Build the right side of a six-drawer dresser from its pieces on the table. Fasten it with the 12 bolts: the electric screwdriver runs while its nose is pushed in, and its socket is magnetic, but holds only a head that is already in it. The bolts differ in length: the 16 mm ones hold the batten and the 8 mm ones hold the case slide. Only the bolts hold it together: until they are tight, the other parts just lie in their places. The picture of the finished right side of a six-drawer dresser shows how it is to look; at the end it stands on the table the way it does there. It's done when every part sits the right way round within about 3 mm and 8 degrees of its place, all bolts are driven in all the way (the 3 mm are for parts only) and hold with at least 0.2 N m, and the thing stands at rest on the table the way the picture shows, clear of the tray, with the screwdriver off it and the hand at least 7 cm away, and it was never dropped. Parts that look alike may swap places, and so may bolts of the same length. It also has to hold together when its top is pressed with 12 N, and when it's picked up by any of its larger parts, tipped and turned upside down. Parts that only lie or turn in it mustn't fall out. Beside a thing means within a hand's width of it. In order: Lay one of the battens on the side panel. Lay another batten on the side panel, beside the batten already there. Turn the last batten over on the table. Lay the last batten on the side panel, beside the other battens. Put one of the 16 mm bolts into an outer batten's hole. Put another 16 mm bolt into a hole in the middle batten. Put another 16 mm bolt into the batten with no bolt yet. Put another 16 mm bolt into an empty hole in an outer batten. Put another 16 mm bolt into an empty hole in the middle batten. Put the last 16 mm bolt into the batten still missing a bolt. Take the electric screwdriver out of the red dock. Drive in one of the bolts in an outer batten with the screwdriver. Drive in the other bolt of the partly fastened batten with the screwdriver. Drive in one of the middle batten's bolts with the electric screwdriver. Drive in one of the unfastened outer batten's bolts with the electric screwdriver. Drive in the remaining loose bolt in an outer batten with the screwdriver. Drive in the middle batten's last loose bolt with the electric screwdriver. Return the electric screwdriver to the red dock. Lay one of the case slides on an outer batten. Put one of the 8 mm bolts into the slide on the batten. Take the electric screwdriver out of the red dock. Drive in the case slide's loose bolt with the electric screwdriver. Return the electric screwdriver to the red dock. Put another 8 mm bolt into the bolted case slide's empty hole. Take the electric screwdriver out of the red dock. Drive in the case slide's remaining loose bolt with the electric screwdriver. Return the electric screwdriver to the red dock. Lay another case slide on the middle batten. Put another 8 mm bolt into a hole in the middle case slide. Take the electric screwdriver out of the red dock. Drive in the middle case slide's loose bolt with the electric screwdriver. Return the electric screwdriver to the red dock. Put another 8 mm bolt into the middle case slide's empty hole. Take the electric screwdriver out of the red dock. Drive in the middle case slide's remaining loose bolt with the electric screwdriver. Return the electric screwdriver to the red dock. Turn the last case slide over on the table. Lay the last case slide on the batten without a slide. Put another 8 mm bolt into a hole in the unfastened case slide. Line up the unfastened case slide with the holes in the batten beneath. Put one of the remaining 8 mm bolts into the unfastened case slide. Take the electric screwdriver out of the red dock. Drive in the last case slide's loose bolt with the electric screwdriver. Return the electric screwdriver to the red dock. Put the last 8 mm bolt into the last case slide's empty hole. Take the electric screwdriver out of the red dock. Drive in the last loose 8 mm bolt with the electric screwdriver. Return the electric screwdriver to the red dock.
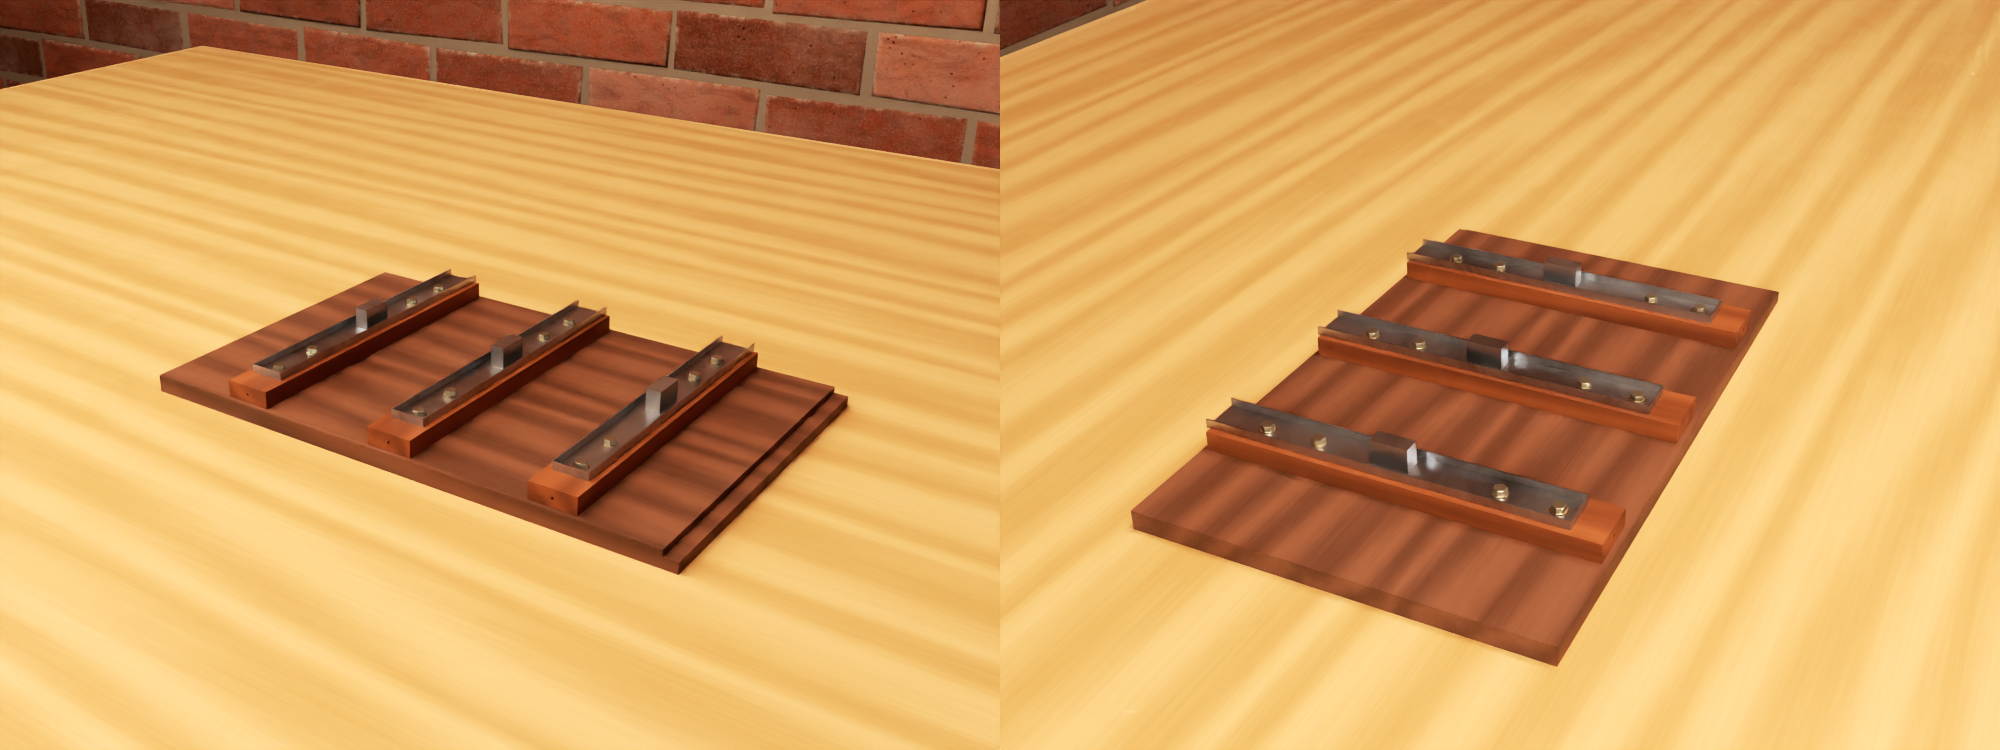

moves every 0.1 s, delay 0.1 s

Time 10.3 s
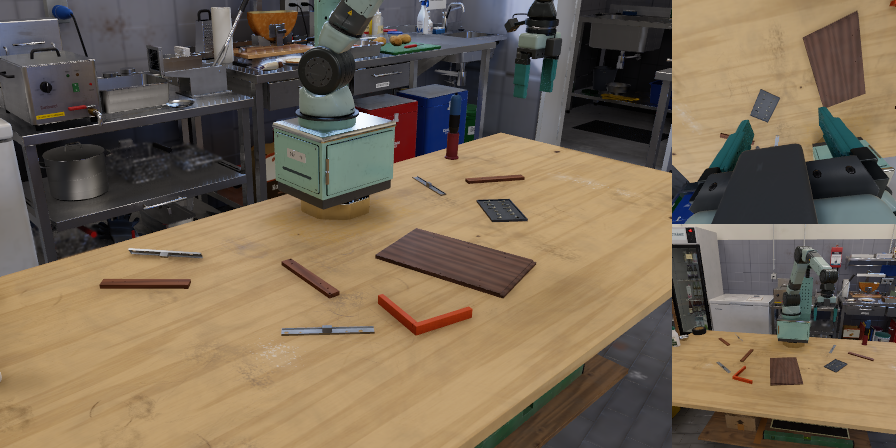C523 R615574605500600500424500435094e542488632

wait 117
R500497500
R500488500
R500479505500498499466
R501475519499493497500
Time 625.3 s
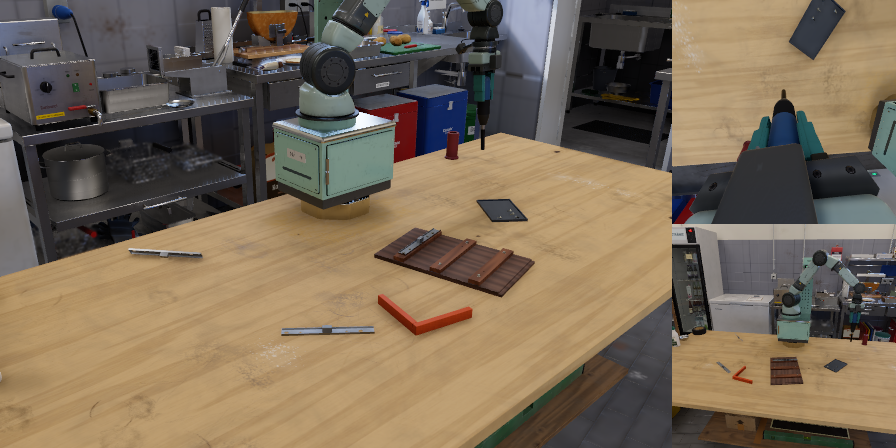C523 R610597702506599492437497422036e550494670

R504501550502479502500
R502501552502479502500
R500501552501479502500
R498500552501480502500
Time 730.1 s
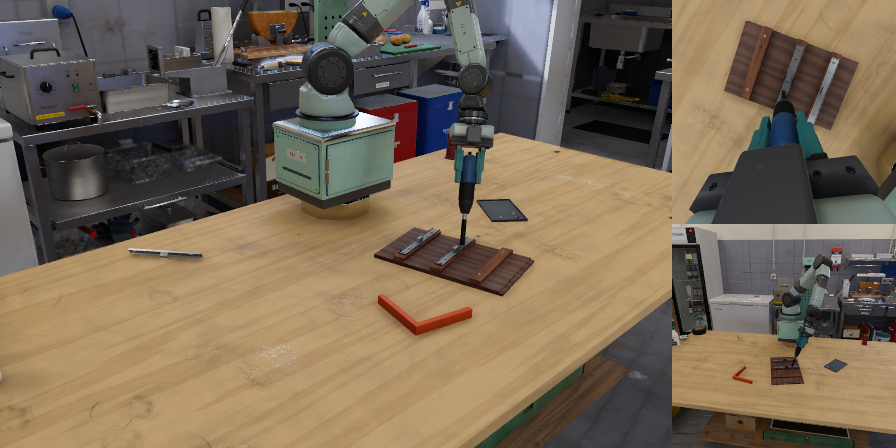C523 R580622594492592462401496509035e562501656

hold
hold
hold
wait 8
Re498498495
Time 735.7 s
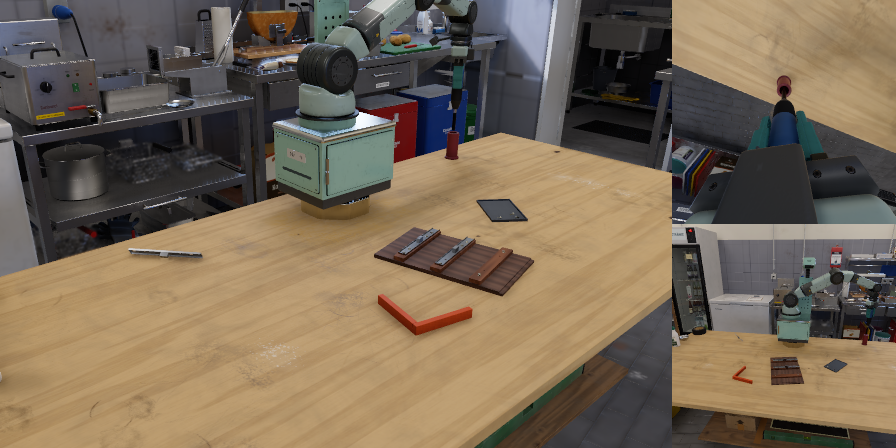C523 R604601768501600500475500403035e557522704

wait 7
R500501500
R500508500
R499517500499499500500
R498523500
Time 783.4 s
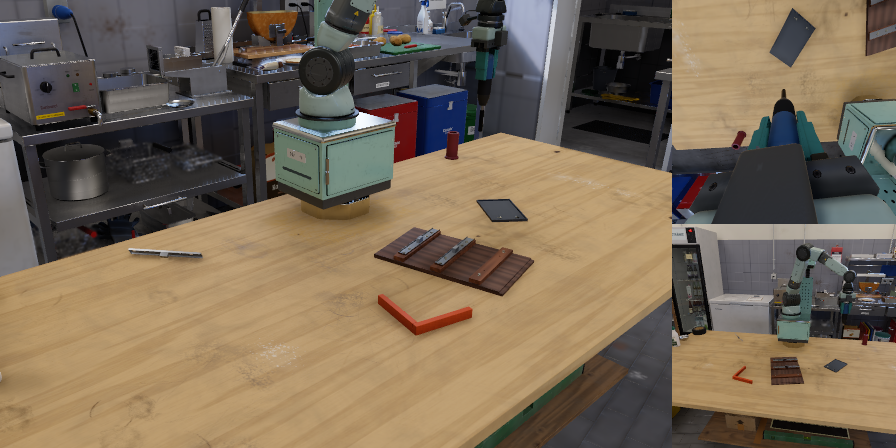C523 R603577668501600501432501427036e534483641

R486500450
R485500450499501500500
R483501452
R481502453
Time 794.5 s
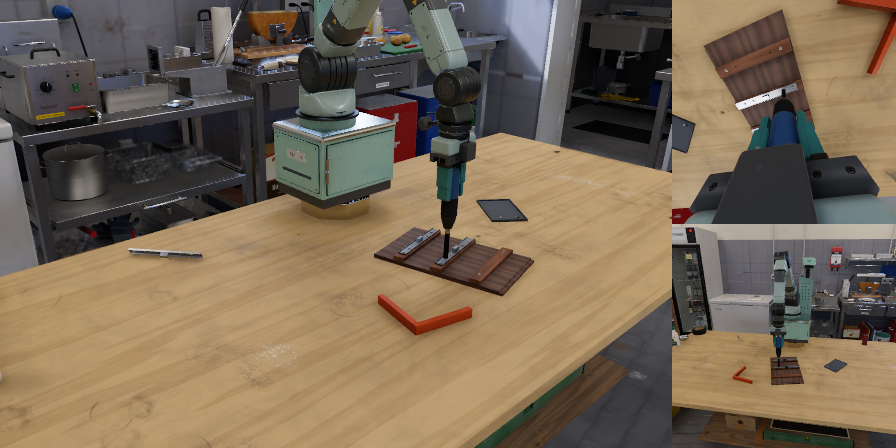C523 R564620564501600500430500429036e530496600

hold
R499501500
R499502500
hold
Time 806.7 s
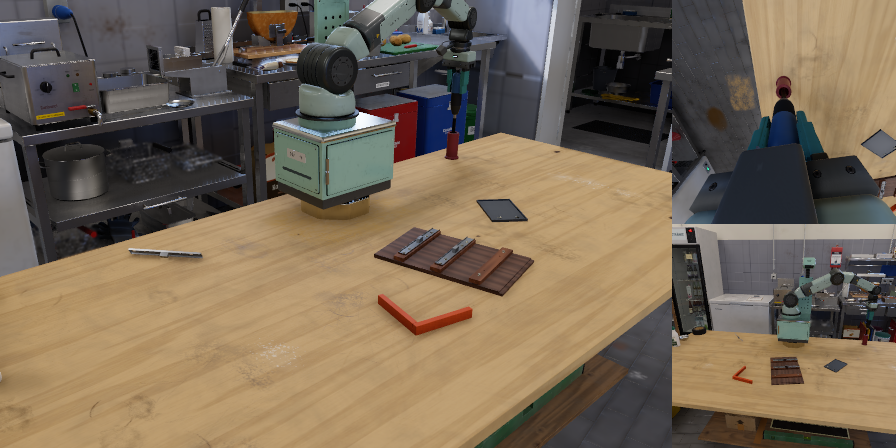C523 R604609768500600501575500434036e558525705

R500526501
R501525501
R501521500
R500516500
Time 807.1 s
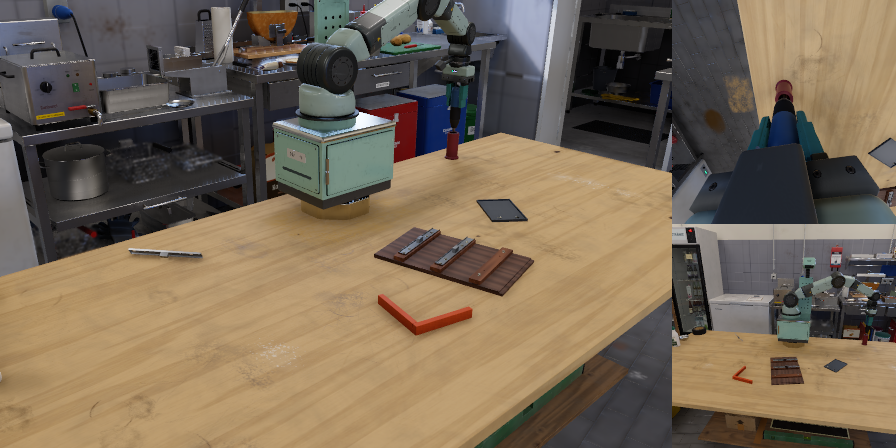C523 R604620768500600501575500434036e560530706

R499512500
R499508500
hold
R500500500
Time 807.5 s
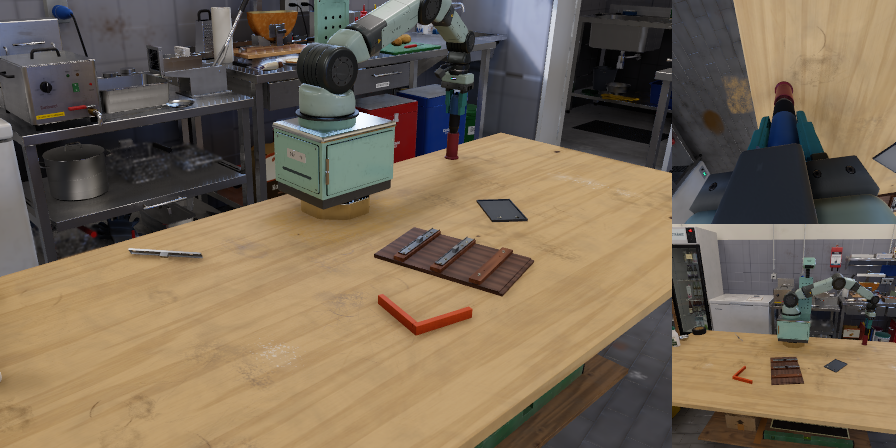C523 R604624768500600500575500434036e561532707

R500499500501500500500
hold
hold
hold
R500500501
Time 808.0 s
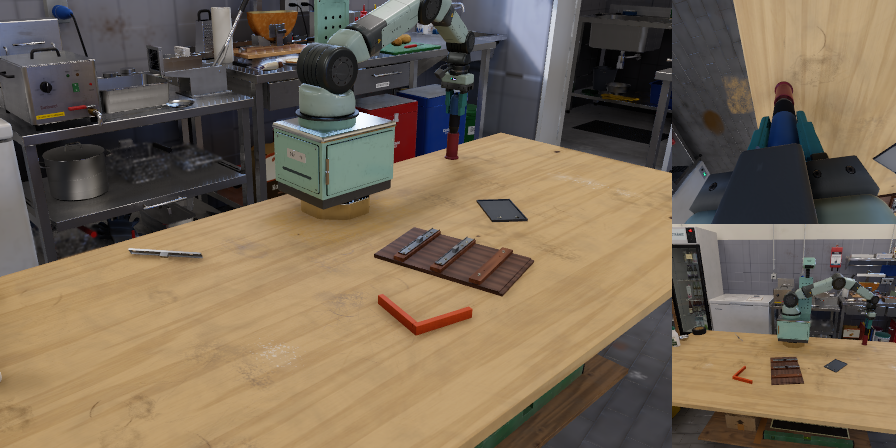C523 R604624768500600501575500434036e561532707

hold
R500501500
hold
hold
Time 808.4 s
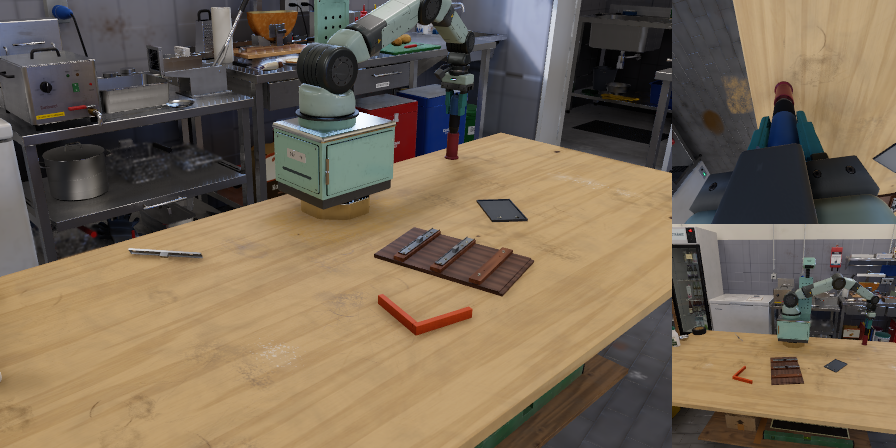C523 R604624768500600501575500434036e561532707

R500500501
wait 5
R500501501501500500520
hold
hold
hold
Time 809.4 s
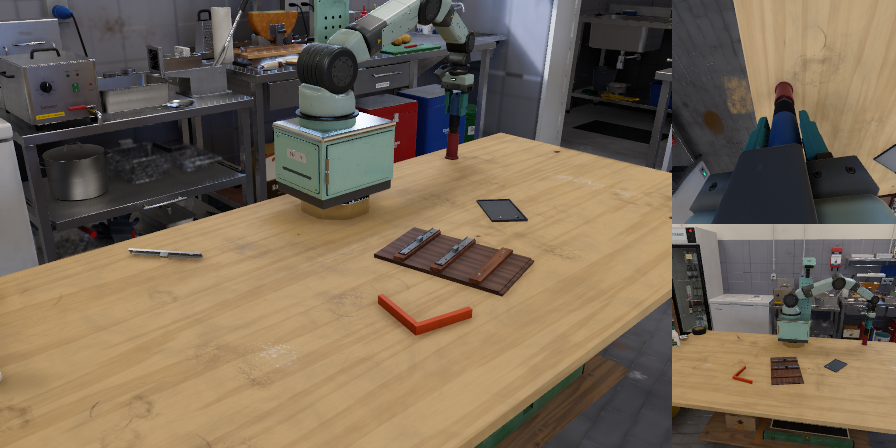C523 R604624769500600501575500434055e561532707

hold
hold
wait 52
R500499500
R499490500
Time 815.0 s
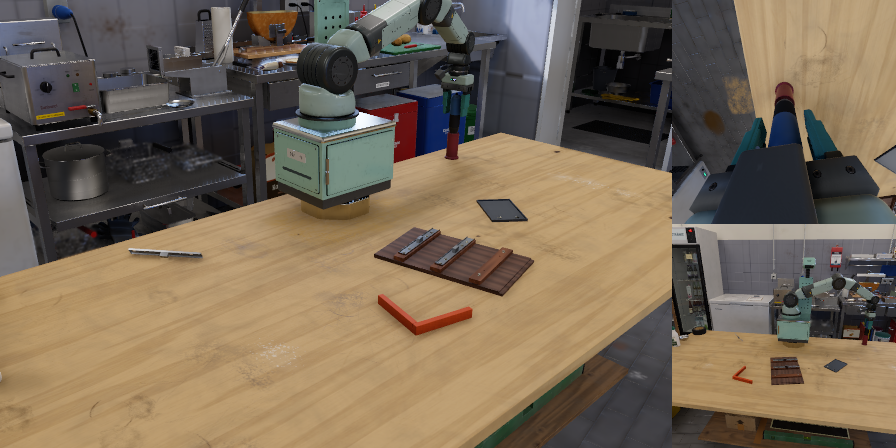C523 R604624768500600501575501434056e561532707

R499479501
R500466501
R502456499
R508460485499501500500
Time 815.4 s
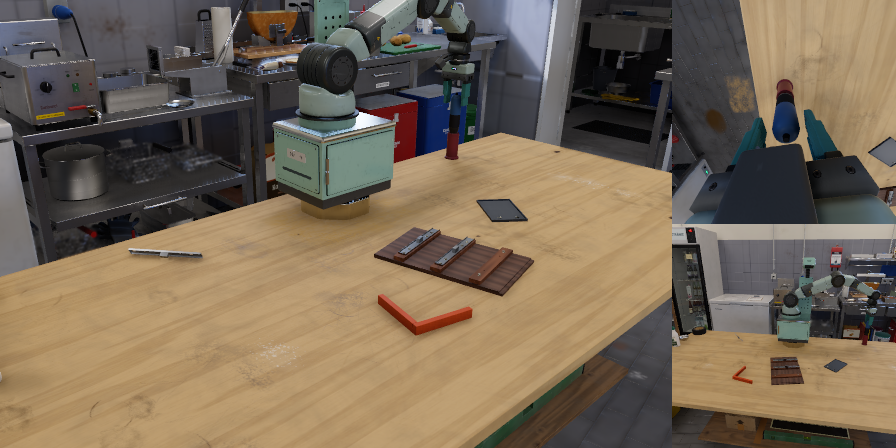C523 R604610768500600501575501434056e559525705

R515471470498502500500
R518484458498502500500
R518492452498502501490
R518497448498503501500
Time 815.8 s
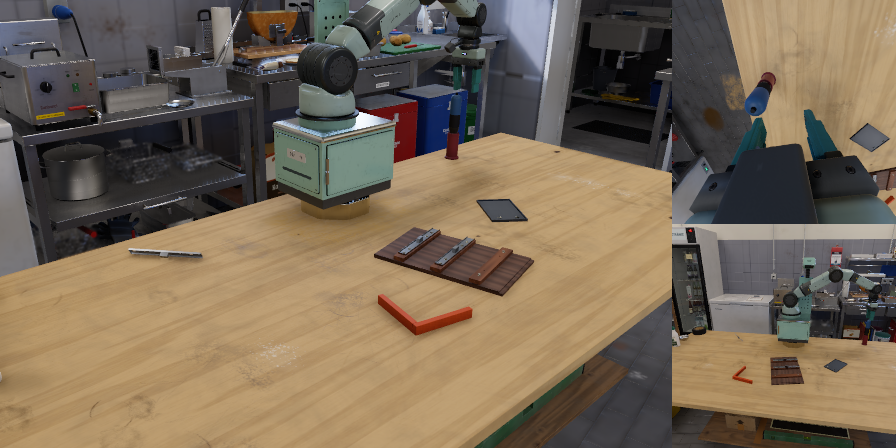C523 R611602752500600499573499432056e560516694

R516499448498503501500
R514498447498503500500
R513498448498503500500
R511499447498503501500
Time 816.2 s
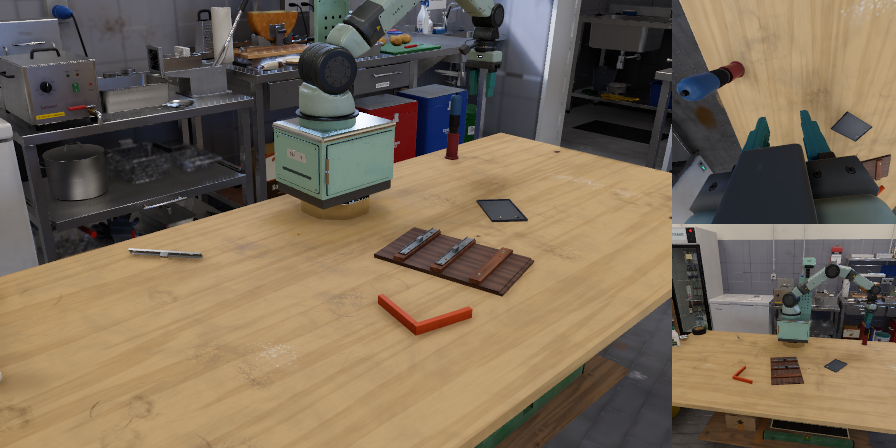C523 R618601729500600496570497428046e562509682

R508499446498503502500
R506498444498503501500
R504498446498503501500
R502500448498504502500
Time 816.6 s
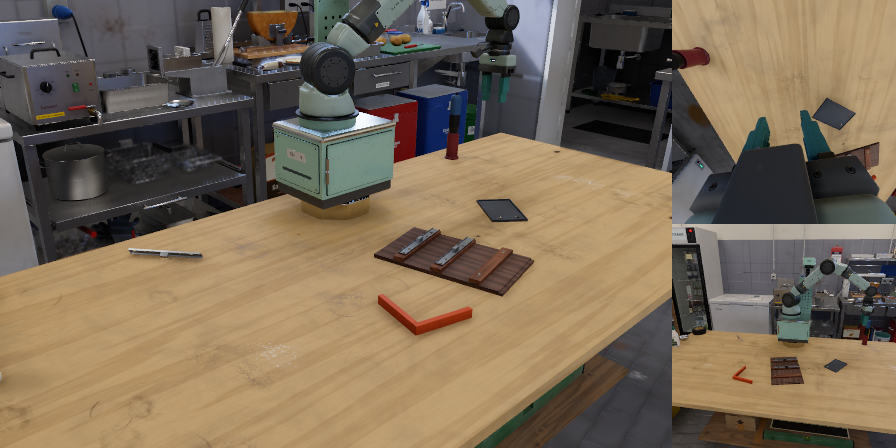C523 R621600705498600494567497425046e561503670

R500502449499504502500
R497501449499503502500
R495499446498503502500
R495498447498503502500
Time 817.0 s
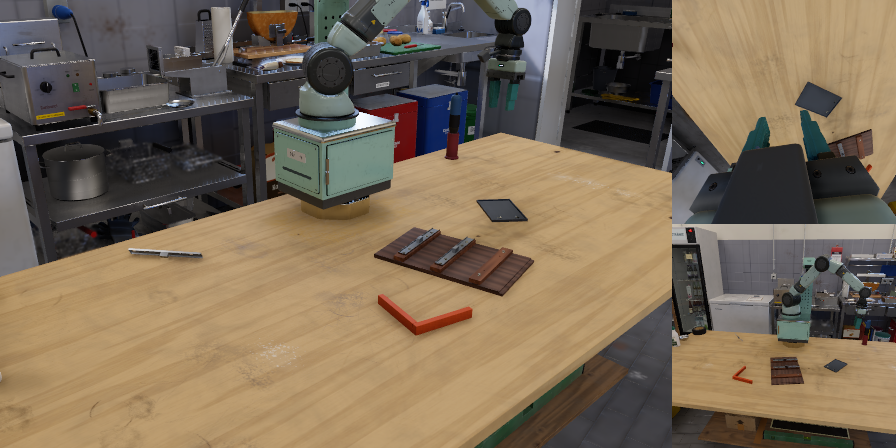C523 R620601682494600492563497422046e559499659

R495498446498504502500
R492499446499504502500
R489500448499504503500
R486500447499504503500
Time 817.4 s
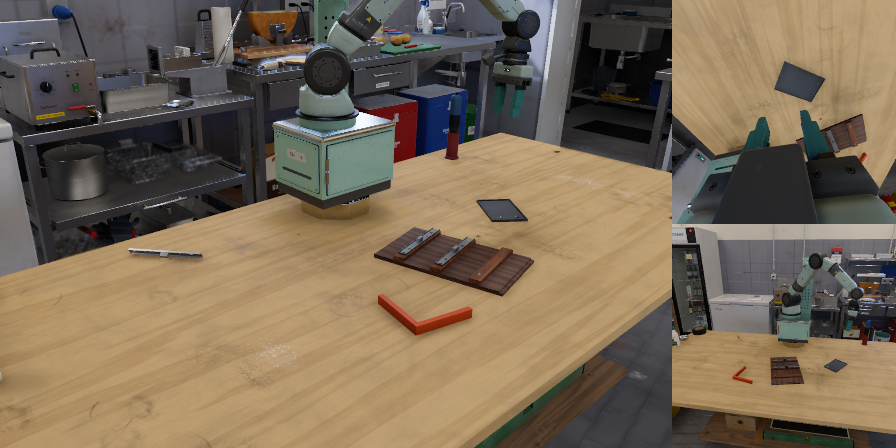C523 R616600658490599491558498418046e556496649

R485501451499504503500
R483501449499504503500e492494484
R482500448500504503500
R481499450500504503500
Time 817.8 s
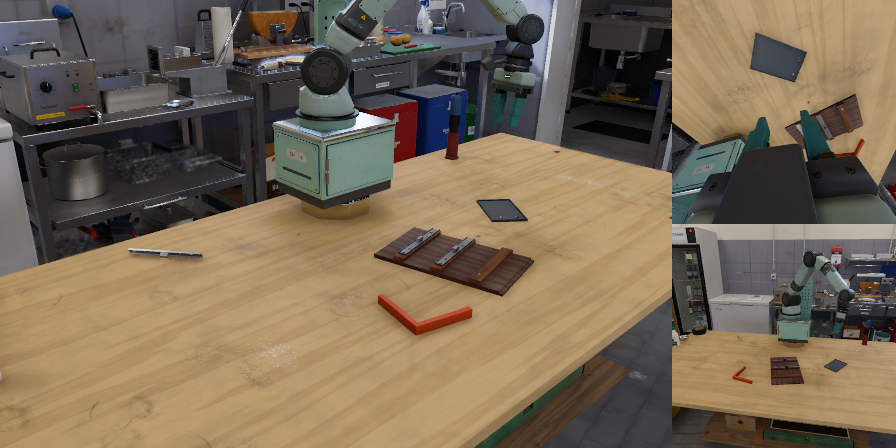C523 R609600637486599491553500415046e552493641

R478498450500504503500
R474499452500504503500
R471501453500504503500
R469502455500505504500
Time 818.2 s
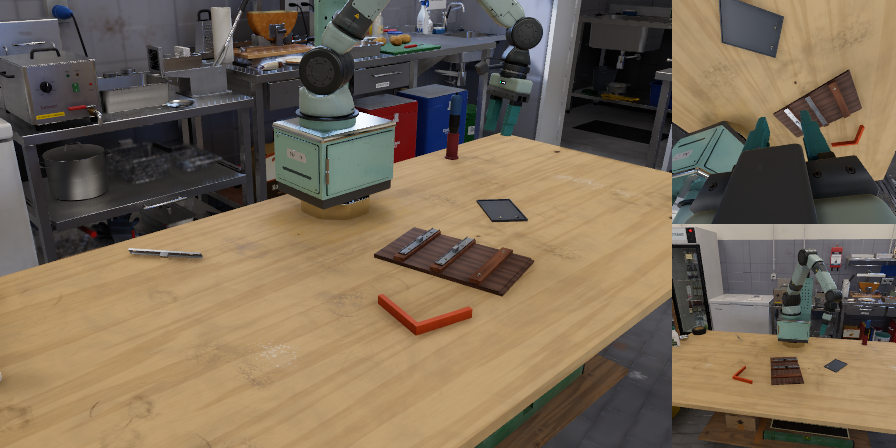C523 R598600615481598492548502412046e547491633

R467501458501505504500
R467500460502505503500
R466500460502505503500
R464500461502505504500
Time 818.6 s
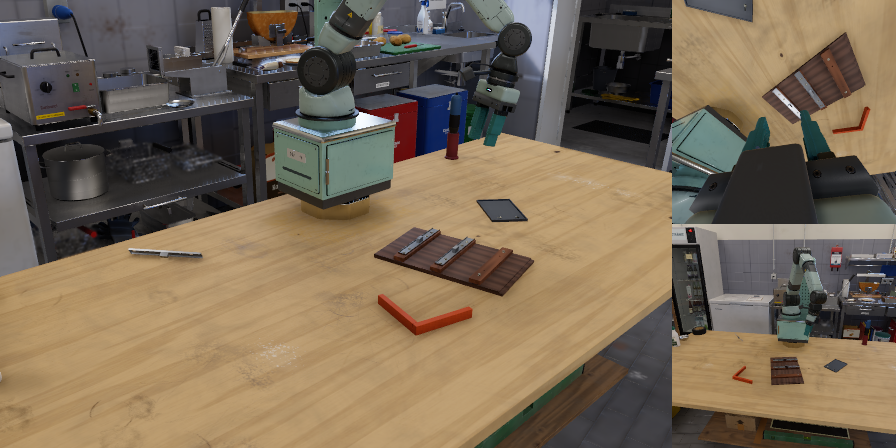C523 R584601597476597497541507409046e542490625

R464499463502505504500
R462499464502505503500
R460500465503505503500
R459500468504505503500
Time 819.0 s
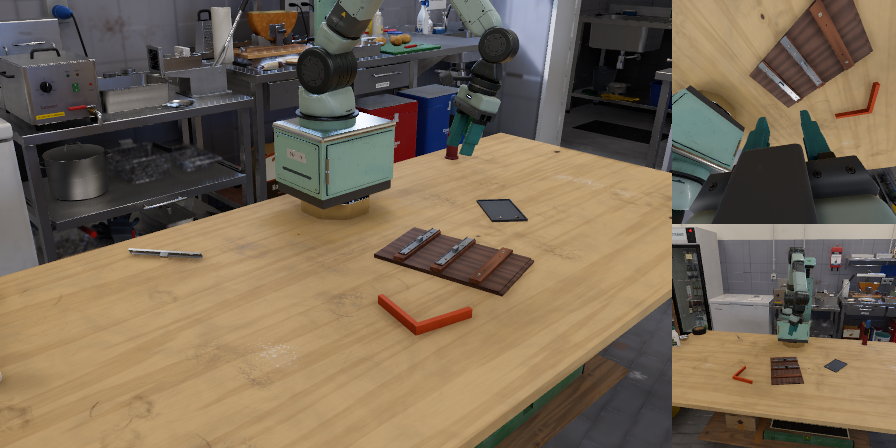C523 R567600582471596502533512407046e537490618

R456501468504505503500
R453500470504505502500
R453500474504505502500
R452500476504506502500
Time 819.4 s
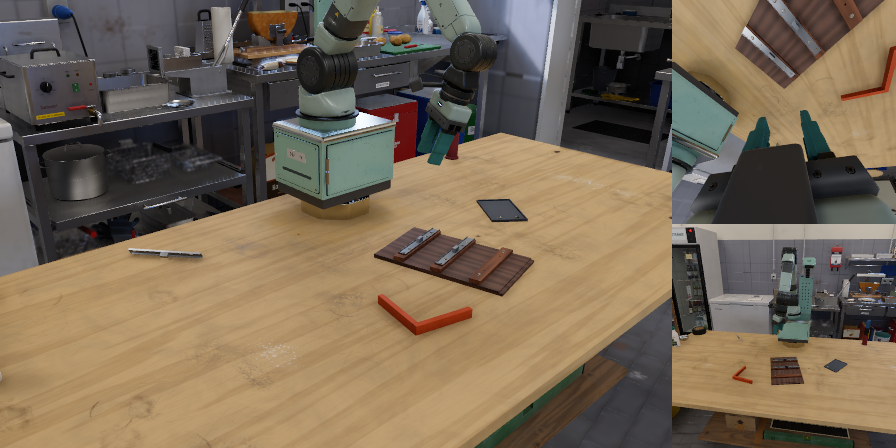C523 R547600569468594511526520405046e530490611

R452501478504506502500
R451501479505506501500
R450502481505505501500e486505484
R451503483505505500500
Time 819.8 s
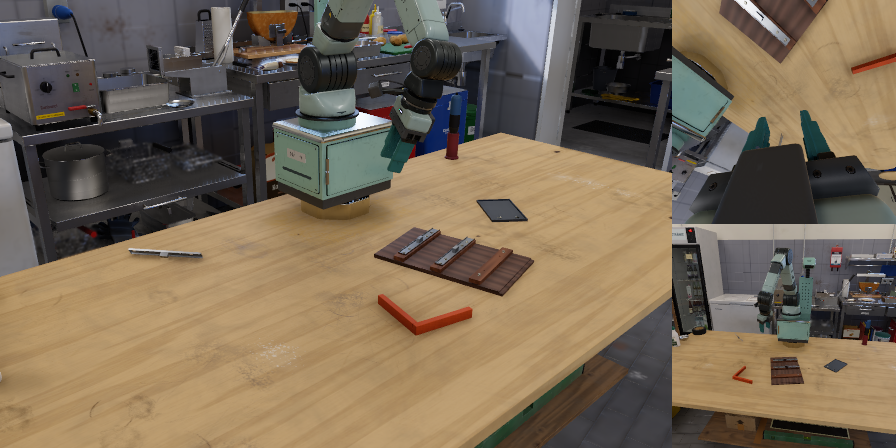C523 R526601560468592521517527405046e523491603

R453504485505506500500
R450505488505506500500
R448505490505505500500
R449506492505505499500
